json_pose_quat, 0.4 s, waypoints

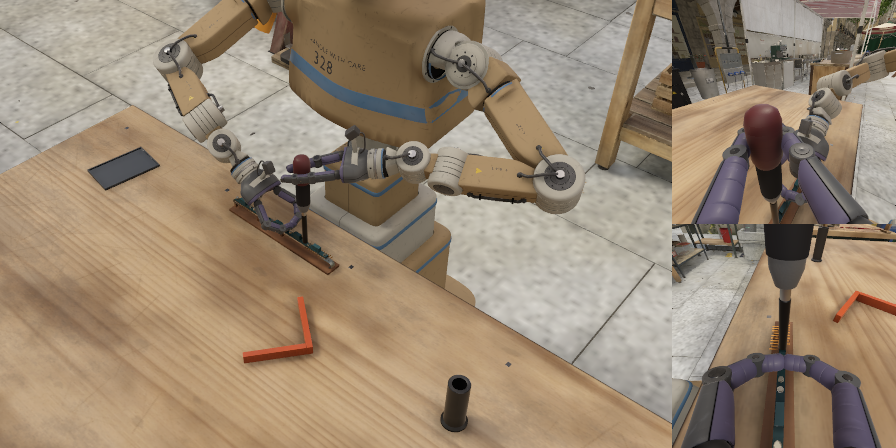R 373 92 56, 0 86 -50, 100 0 0, 0, tips 0 -6 130, 0 5 130. L 364 101 222, 55 -82 -13, -83 -56 2, 13, tips 0 -7 150, 0 -37 157. Base. Camera 1220 992 1178, -55 -50 -67, -67 74 -1
{"right": {"position": [0.373, 0.092, 0.056], "rotation": [0.352, -0.612, -0.614, -0.352], "gripper": 0.000, "thumb": [0.000, -0.006, 0.130], "index": [0.000, 0.005, 0.130]}, "left": {"position": [0.364, 0.101, 0.222], "rotation": [0.316, 0.668, -0.347, 0.577], "gripper": 0.013, "thumb": [0.000, -0.007, 0.150], "index": [0.000, -0.037, 0.157]}, "base": [0.000, 0.000, 0.000]}

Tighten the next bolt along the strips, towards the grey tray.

{"right": {"position": [0.373, 0.093, 0.056], "rotation": [0.351, -0.612, -0.613, -0.355], "thumb": [0.000, -0.005, 0.128], "index": [0.000, 0.001, 0.128]}, "left": {"position": [0.359, 0.104, 0.222], "rotation": [0.381, 0.620, -0.425, 0.537], "gripper": 0.000, "thumb": [0.006, -0.057, 0.110], "index": [-0.006, 0.026, 0.140]}, "base": [0.000, 0.000, 0.001]}
